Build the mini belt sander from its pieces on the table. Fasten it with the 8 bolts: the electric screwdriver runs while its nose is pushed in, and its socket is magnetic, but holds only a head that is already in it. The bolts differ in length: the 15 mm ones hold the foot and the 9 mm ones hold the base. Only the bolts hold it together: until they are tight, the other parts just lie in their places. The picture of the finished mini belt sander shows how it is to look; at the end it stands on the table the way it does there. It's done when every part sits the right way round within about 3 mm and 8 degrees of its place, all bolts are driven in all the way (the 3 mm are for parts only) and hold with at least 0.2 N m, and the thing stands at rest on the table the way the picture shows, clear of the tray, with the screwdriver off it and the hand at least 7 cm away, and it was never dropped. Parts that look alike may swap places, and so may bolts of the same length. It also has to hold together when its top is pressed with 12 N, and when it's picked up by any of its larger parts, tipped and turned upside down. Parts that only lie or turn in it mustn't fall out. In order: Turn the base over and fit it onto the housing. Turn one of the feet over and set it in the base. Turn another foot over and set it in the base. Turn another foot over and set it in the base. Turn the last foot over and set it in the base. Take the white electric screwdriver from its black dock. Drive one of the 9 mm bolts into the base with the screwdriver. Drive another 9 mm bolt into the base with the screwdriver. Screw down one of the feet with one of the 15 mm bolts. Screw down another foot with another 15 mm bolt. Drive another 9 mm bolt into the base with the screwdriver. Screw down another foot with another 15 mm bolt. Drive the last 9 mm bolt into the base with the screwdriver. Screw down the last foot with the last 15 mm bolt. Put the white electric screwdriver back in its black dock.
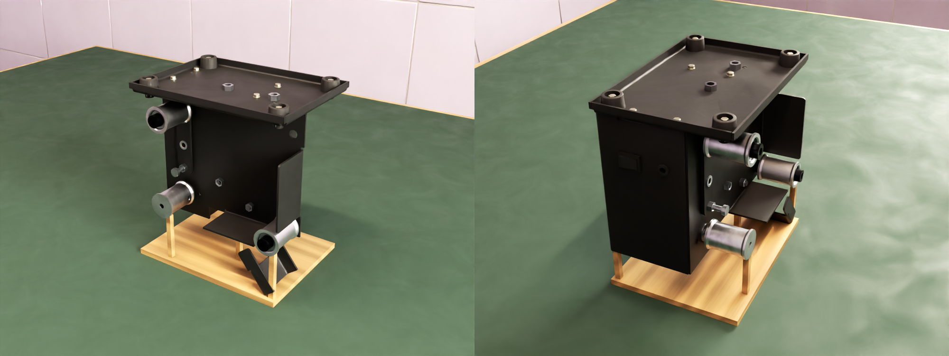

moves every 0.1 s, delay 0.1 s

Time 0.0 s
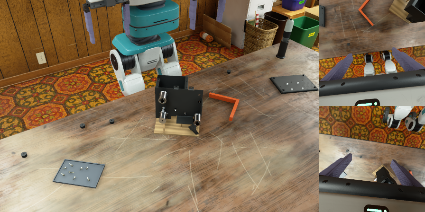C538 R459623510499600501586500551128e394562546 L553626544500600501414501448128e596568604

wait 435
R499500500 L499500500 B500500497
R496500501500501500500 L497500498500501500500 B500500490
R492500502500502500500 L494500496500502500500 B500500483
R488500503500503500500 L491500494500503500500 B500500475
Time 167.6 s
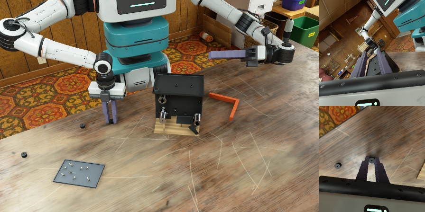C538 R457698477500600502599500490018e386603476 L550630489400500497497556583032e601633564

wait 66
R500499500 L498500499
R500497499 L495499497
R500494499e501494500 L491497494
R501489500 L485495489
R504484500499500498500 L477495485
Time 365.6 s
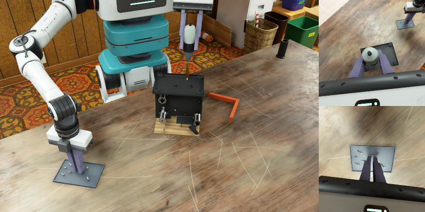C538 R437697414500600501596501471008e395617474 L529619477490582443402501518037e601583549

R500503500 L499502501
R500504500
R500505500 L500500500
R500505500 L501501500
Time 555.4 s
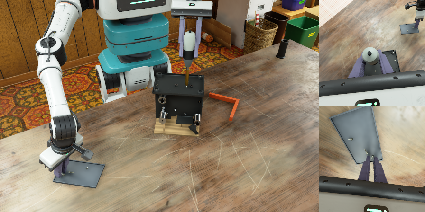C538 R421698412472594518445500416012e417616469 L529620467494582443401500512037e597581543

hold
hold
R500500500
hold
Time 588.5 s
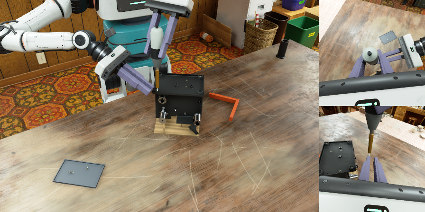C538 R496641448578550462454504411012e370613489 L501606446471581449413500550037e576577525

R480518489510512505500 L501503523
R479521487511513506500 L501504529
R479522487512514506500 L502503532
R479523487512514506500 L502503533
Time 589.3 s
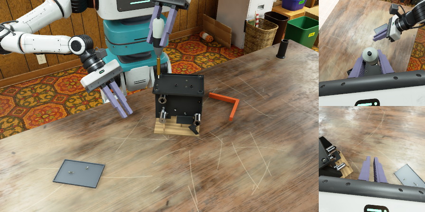C538 R477660437550576457421519442012e372614488 L502610472471581449413501549037e588577535

R478521487512514506500e508499492 L502504530
R479520488511514506500 L501505526
R479519488511514506500 L501507520501500499500
R479520489512514506500 L501507513
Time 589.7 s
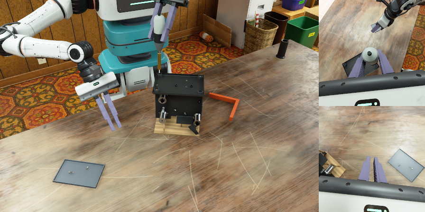C538 R468668432536585462410520461012e375614486 L503612483471581449413501549037e591578538

R479521489512514506500 L501507507
R480521490511513506500 L500505503
R479521490511514506500 L500503501
R478520490511514506500
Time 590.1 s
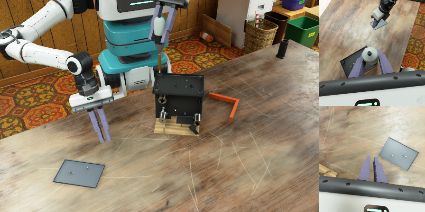C538 R458678426519595474402516487012e381616482 L503615485472582450413501549037e592579539

R478519491511514506500
R478519491511514506500 L500499501
R479519490511513506500
R482520490510512505500
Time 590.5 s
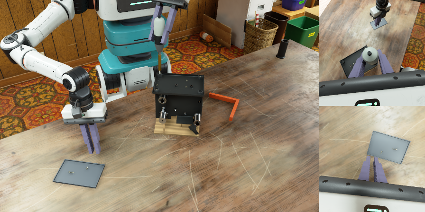C538 R449686423508599487401509508012e385617479 L503616486472582450413501549037e592579539

R485519491509510505500
R488517494506508504500 L500499500
R493514496503505502500
R496511498501502501500
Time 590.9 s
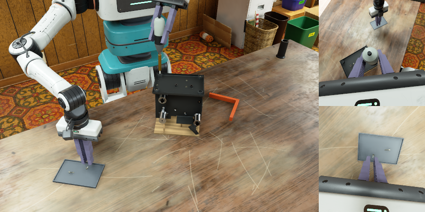C538 R443695419500600499403501523012e394620476 L503616486472582450413501550037e592579539

R499507499
hold
R500501500500500500500
hold
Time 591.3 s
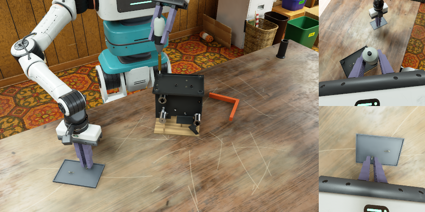C538 R443697419500600499403500523012e394621476 L503616486472582450413501550037e592579539

hold
hold
hold
hold
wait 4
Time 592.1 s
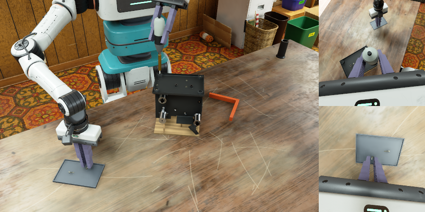C538 R443697419500600499403500523012e394621476 L503616486472582450413501550037e592579539

hold
hold
hold
hold
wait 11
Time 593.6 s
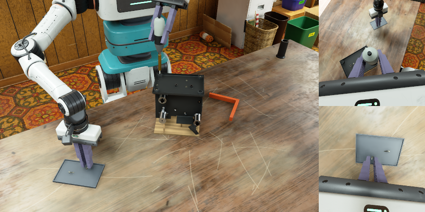C538 R443697419500600499403500523012e394621476 L503616486472582450413501550037e592579539

hold
hold
hold
hold
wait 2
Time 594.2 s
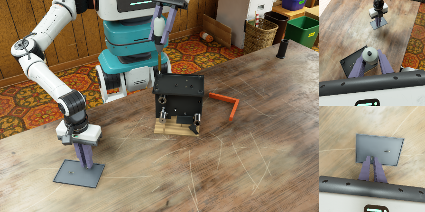C538 R443697419500600499403500523012e394621476 L503616486472582450413501550037e592579539

hold
hold
hold
hold
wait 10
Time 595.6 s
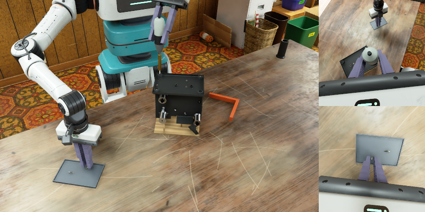C538 R443697419500600499403500523012e394621476 L503616486472582450413501550037e592579539

hold
hold
hold
hold
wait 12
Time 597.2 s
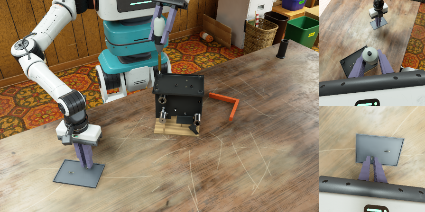C538 R443697419500600499403500523012e394621476 L503616486472582450413501550037e592579539

hold
hold
hold
hold
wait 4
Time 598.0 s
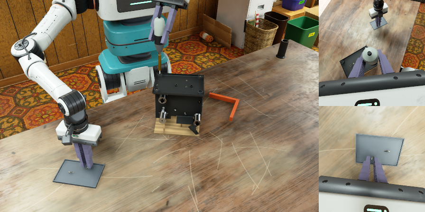C538 R443697419500600499403500523012e394621476 L503616486472582450413501550037e592579539

hold
hold
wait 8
L500500501
R500501500 L500501501e501498501
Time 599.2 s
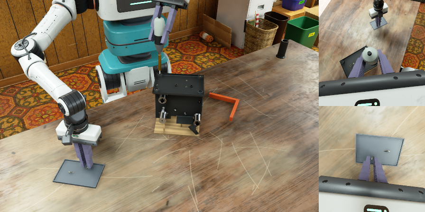C538 R443697419500600499403500523012e394621476 L503616486472582450413501550037e592579539

R500503500 L500502500
R500504500 L500501500
R500504500
R500504500 L500499500
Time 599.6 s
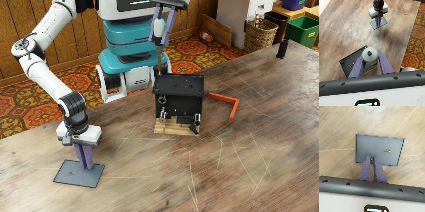C538 R443698419500600499403500523012e395621476 L503617486472582450413501549037e593579539

R500503500 L500500500
R500502500500500500495
L500501500
L500501500
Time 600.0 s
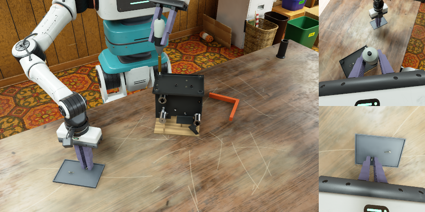C538 R443699419500600499403500523012e395621476 L503617486472582450413501549037e593579539

hold
R500500500500500500497
hold
hold
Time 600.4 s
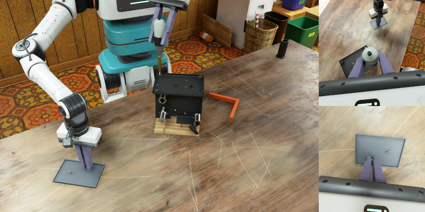C538 R443699419500600499403500523006e395621476 L503617486472582450413501549037e593579539

hold
hold
hold
hold
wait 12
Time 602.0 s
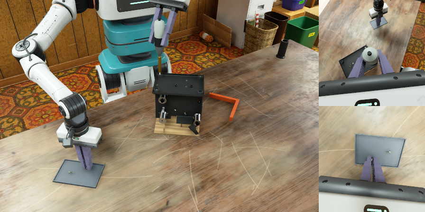C538 R443699419500600499403500523006e395621476 L503618485472582450413501549037e593579539

hold
hold
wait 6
L499496501
L499494501
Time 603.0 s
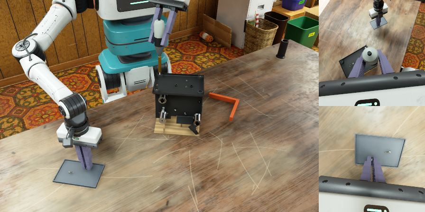C538 R443699419500600499403500523006e395621476 L503617485472582450413501550037e593579539

hold
hold
L501500500
L501501500
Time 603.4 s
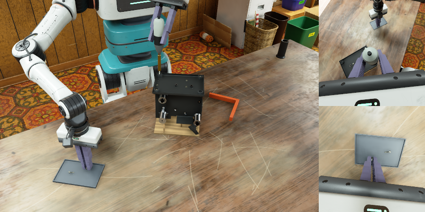C538 R443699419500600499403500523006e395621476 L502616486472582450413501550037e592579539

hold
hold
L500500500
hold
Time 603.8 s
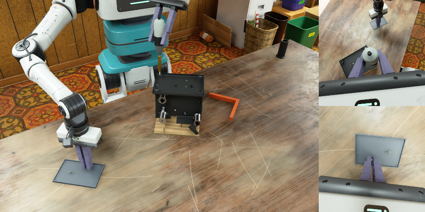C538 R443699419500600499403500523006e395621476 L503617486472582450413501550037e593579539

L500501500
hold
hold
L500500501
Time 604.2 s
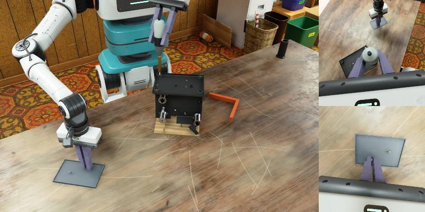C538 R443699419500600499403500523006e395621476 L503617485472582450413501549037e593579539

hold
hold
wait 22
L500500500
L500502500
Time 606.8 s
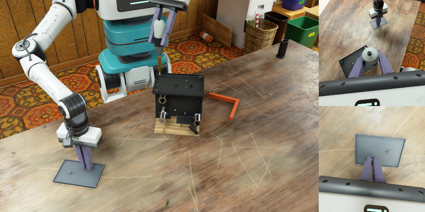C538 R443699419500600499403500523006e395621476 L503618485472582450413501549037e593579539

L499502501
L499501501
L500501501
L500501500
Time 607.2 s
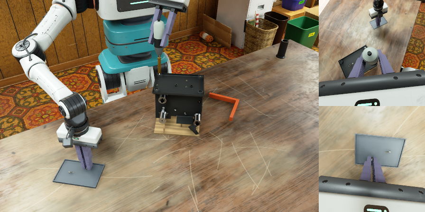C538 R443699419500600499403500523006e395621476 L502618486472582450413501550037e593580538

hold
L499500500
L500500500
L501500499
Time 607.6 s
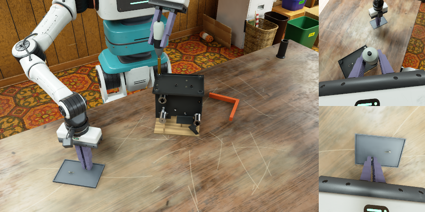C538 R443699419500600499403500523006e395621476 L502619486472582450413501550037e593580538

L502500500
L502500502
L500500502
L498500502
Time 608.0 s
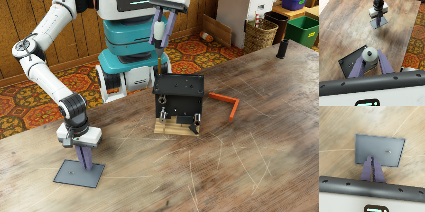C538 R443699419500600499403500523006e395621476 L503619486472581449413501549037e593580539

L498500500
L499500499
L501501499
L501501499
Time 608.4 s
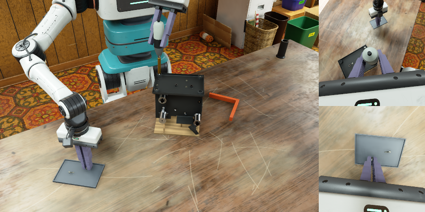C538 R443699419500600499403500523006e395621476 L502619486472582450413501550037e593580538

hold
hold
L500501500
hold
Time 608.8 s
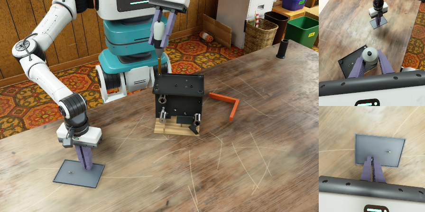C538 R443699419500600499403500523006e395621476 L503619486472582450413501550037e593580538

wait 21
R500500499
R500499497 L500502500
R499499496 L499504500
R499500495 L500505500
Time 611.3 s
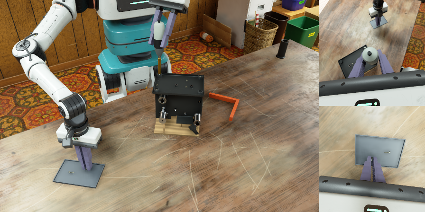C538 R443699418500600499403500523006e396621476 L502619486472582450413501549037e593580539

R499501495500500500506 L500505500
hold
hold
hold
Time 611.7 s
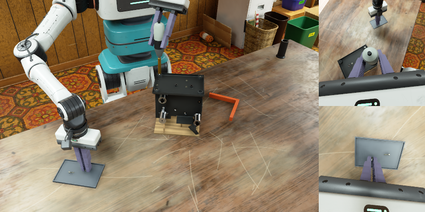C538 R443699417500600499403500523012e397621475 L502620486472582449413501550037e593581538

hold
L500504499
hold
hold
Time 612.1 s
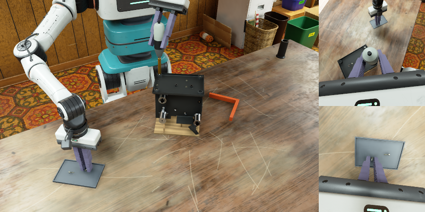C538 R442699417500600499403500523012e397621475 L502620486472582450413501549037e593581538

L500504500
R500501501
R500501503
R500501504
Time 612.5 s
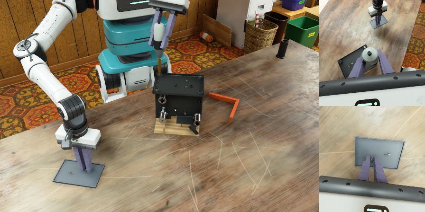C538 R442699417500600499403500523012e396621475 L502620486472582449413501549037e593581538

R501501503500501500500 L500504500
hold
hold
R500501500500500500488
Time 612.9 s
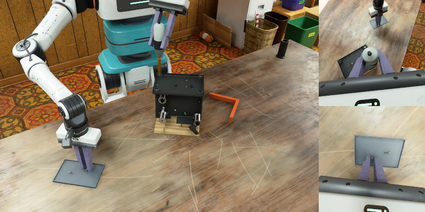C538 R443699418500600499403500524012e396621476 L502620486472582449413501549037e593581538

hold
hold
hold
hold
